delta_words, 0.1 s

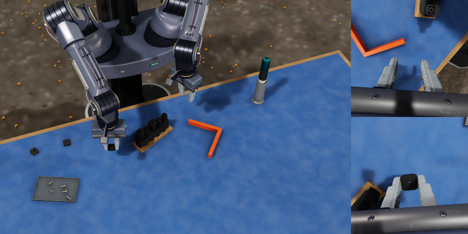R -208 1385 1010, -1 100 -1, -100 -1 -5, 27. L 57 1316 1193, 4 100 4, -71 0 71, 38. Base. Camera 1469, 1 77 64, 100 -1 0

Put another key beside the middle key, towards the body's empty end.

R right 10 up 21 away 9 tipnear 1 ccw 15 tipleft 1 close 27 L right 34 up 6 away 21 tipaway 0 B500500500
